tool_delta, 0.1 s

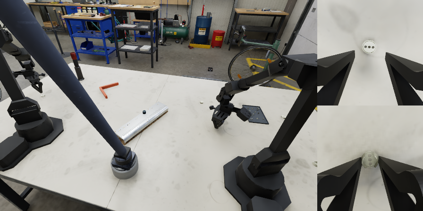R 297 558 574, 2 100 0, 63 -1 78, 22. L -724 524 839, -1 100 -3, 65 -1 -76, 40. Camera 571, 0 60 80, 100 -1 0

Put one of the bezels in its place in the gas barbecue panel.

R499500498500500500498
